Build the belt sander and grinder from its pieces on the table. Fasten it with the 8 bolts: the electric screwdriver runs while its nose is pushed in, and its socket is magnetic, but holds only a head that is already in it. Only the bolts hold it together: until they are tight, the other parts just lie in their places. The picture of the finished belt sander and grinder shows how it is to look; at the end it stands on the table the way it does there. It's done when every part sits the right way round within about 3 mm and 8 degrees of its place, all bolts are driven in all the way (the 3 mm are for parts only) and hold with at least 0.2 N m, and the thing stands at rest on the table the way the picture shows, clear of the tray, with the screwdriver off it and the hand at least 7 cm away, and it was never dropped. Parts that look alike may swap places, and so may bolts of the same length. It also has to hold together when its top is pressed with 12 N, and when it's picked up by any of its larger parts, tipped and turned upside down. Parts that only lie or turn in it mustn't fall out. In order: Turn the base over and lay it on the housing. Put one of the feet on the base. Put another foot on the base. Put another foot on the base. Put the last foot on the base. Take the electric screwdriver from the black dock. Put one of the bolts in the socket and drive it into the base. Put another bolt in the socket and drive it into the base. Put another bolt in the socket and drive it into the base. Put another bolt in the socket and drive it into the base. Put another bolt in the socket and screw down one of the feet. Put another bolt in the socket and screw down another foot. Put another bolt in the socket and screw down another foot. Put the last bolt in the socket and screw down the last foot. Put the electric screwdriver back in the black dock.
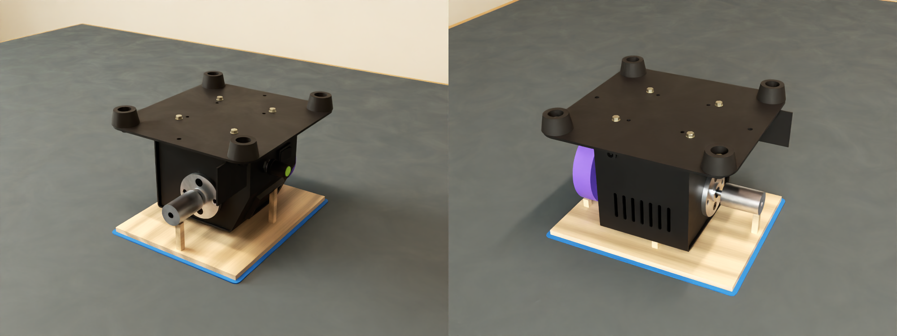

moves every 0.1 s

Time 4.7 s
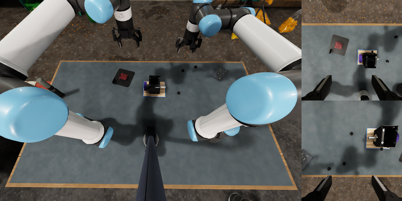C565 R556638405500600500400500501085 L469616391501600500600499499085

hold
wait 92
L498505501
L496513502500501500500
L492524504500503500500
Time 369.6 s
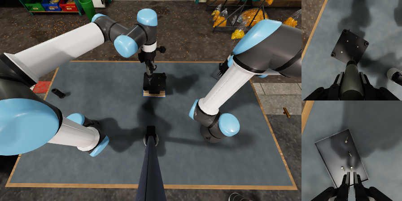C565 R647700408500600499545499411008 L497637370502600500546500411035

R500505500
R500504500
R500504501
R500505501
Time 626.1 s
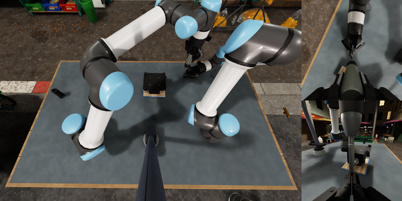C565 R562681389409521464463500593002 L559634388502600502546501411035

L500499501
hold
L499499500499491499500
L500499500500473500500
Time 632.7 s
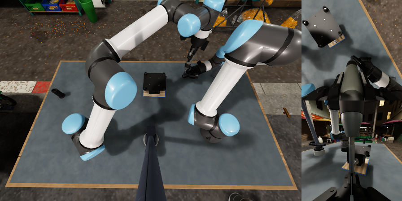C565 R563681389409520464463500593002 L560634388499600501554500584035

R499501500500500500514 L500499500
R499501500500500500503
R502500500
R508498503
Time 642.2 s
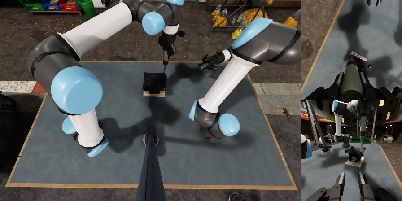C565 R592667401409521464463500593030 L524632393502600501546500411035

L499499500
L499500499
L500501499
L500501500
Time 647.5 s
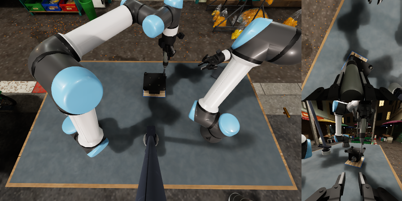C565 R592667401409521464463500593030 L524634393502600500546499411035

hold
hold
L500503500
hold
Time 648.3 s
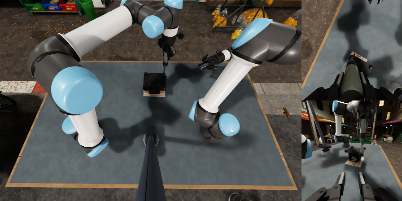C565 R592667401409521464463500593030 L524635393502600501546500411035

L501503500
hold
L500504500
hold
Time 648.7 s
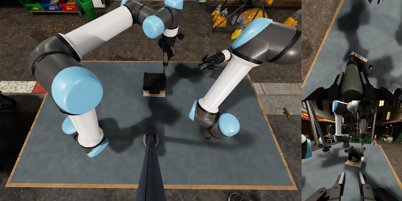C565 R592667401409521464463500593030 L524635393502600501546500411035

hold
hold
hold
hold
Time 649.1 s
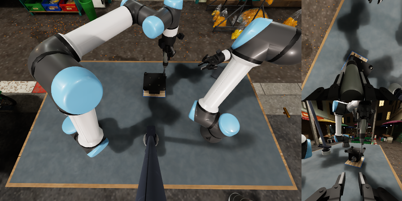C565 R592667401409521464463500593030 L524635393502600501546500411035

hold
hold
hold
hold
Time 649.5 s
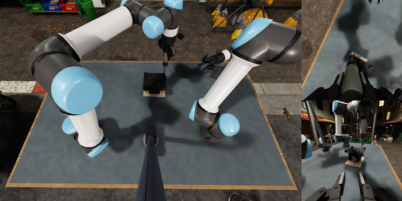C565 R592667401409521464463500593030 L524635393502600501546500411035

L500504500
hold
hold
hold
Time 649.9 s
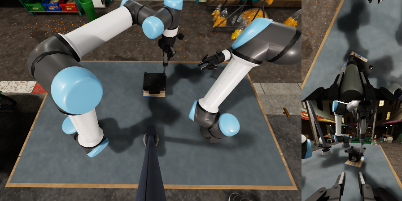C565 R592667401409521464463500593030 L524635393502600501546500411035

hold
hold
hold
hold
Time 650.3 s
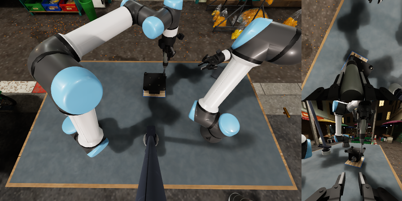C565 R592667401409521464463500593030 L524635393502600501546500411035

hold
hold
hold
L501504500
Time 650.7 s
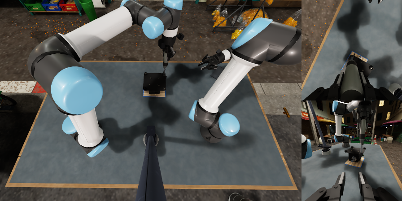C565 R592667401409521464463500593030 L524636393502600501546500411035

hold
L500503500
hold
hold
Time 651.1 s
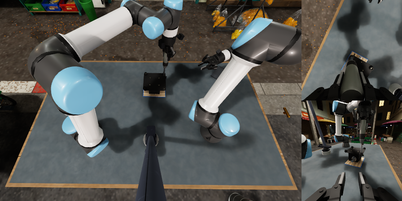C565 R592667401409521464463500593030 L524636393502600501546500411035

hold
hold
hold
hold
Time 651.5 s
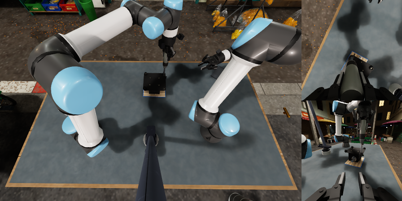C565 R592667401409521464463500593030 L524636393502600501546500411035

L500504500
hold
L500503500
hold
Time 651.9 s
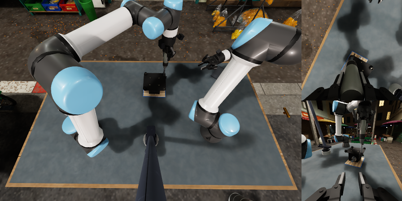C565 R592667401409521464463500593030 L524636393502600501546500411035

hold
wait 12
L500502500
L500499500
L500496500
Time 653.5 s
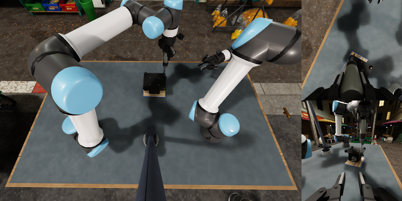C565 R592667401409521464463500593030 L524635393502600501546500411035

L501494500
L501492500
L501491500
L500493500
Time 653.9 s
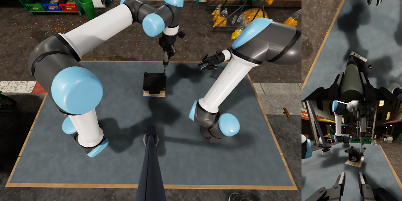C565 R592667401409521464463500593030 L524633393502600501546500411035

hold
hold
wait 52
L500495501
L500486501
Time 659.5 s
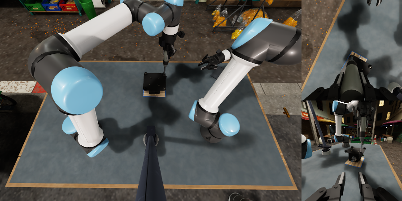C565 R592667401409521464463500593030 L524632393502600501546500411035

L493481500
L479482497
L465487495
R500500500 L456495492
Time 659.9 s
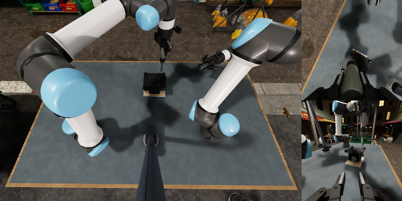C565 R592667401409521464463500593030 L518626392502600501546500411035

L452501491
L450503492
L449503492
L449504492
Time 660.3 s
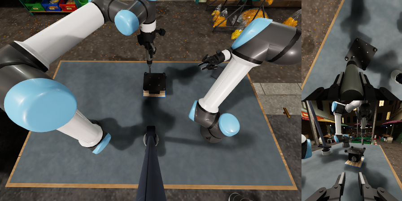C565 R592667401409521464463500593030 L494627388503600501546499411035

L449504491
L449503491
L448501491
L448500491
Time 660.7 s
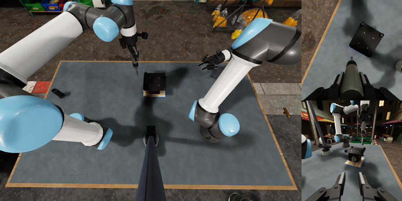C565 R592667401409521464463500593030 L471629384503600501546499411035

L449499491
L447499492
L446500493
L448502494
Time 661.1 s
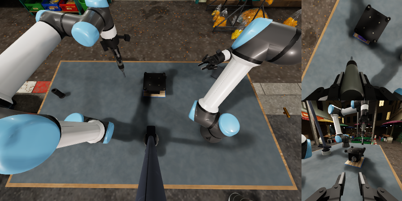C565 R592667401409521464463500593030 L449629381503600501546500411035

L448503494
L447502494
L447501493
L447501491
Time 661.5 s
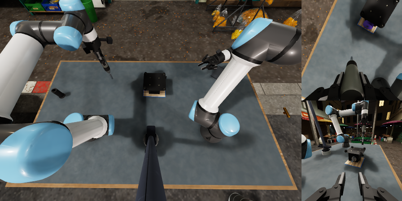C565 R592667401409521464463500593030 L426631378503600501546500411035

L445501491
L447500492
L449500493
L450502493
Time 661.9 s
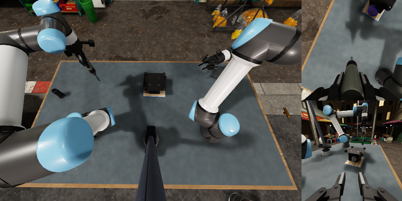C565 R592667401409521464463500593030 L406632375503600502546500411035

L450502492
L447502492
L447501492
L447501491500500501500
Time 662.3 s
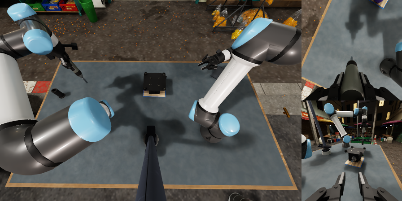C565 R592667401409521464463500593030 L383633371502600502546501411035

L448501490
L448501491
L446501492
L446501492
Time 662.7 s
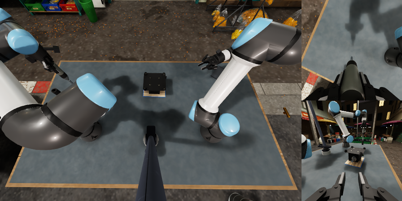C565 R592667401409521464463500593030 L358635367502600502546501411035

L448502492
L449503492
L450502492
L452501493
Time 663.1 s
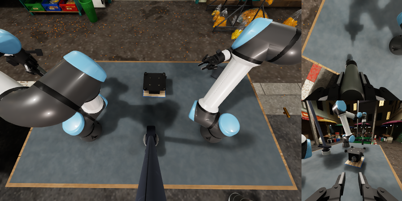C565 R592667401409521464463500593030 L336636363502600502546501411035

L458500495
L470500497
L483500499
L493500500
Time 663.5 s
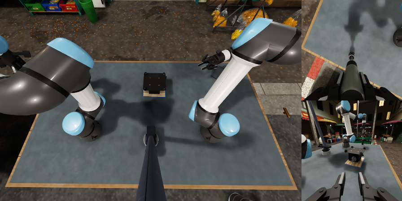C565 R592667401409521464463500593030 L323637361501600502546501411035

hold
hold
L500498500
hold
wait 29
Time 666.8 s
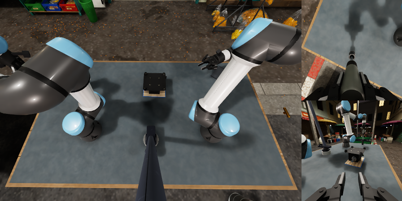C565 R592667401409521464463500593030 L322637361501600502546501411035

L499502500
L498508499
L498516498
L498522499
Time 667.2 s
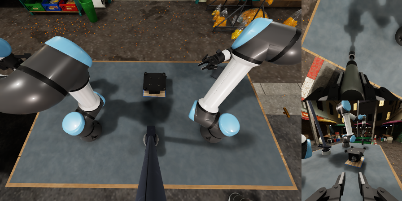C565 R592667401409521464463500593030 L321642361501600502546501411035

L499525500
L500525499
L500525499
L500525499
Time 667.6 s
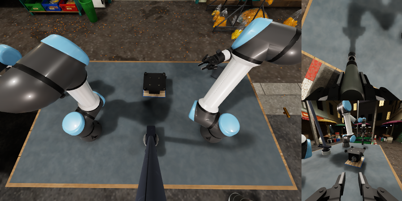C565 R592667401409521464463500593030 L321654361501600502546501411035

L500522500
L500516500
L500510500
L500507500
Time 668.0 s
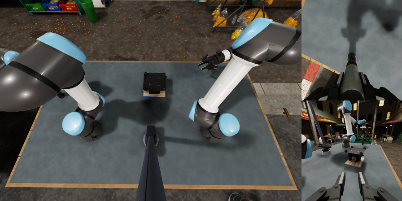C565 R592667401409521464463500593030 L321661361501600502546501411035

L500506500
L500505500
L499503499
L499501499
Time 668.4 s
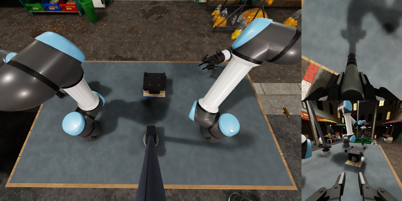C565 R592667401409521464463500593030 L321663361502600503546501411035

hold
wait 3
L499501499499500501527
hold
hold
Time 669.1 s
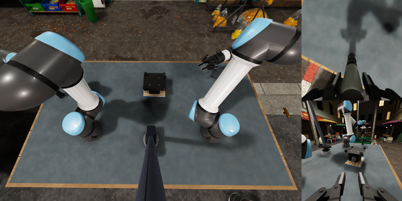C565 R592667401409521464463500593030 L321663361502600502546501411049

hold
L500498500
L500490500
L500481501
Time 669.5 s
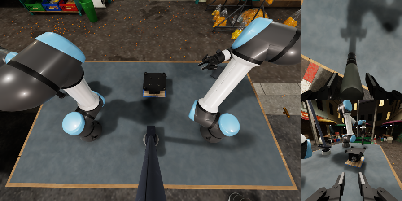C565 R592667401409521464463500593030 L321661361501600502546501411062

L500472501
L500467501
L500465500
L500467500
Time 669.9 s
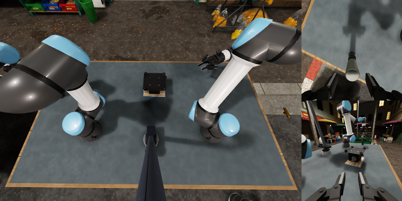C565 R592667401409521464463500593030 L321648361501600502546501411062

L500474500
L500483500
L500493500
hold
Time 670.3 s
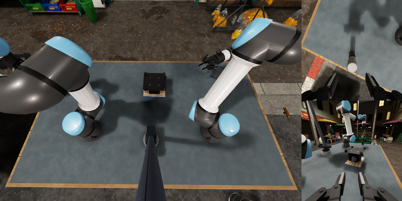C565 R592667401409521464463500593030 L321640361501600502546501411062

hold
hold
hold
hold
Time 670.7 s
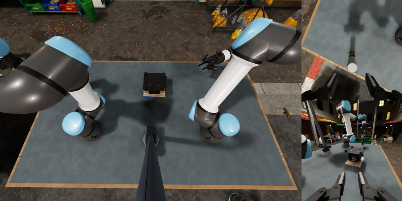C565 R592667401409521464463500593030 L321640361501600502546501411062

hold
hold
hold
hold
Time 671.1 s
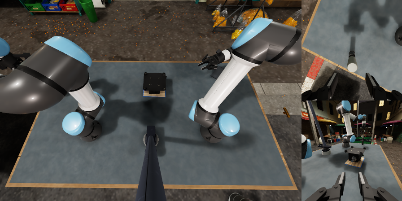C565 R592667401409521464463500593030 L321640361501600502546501411062

done
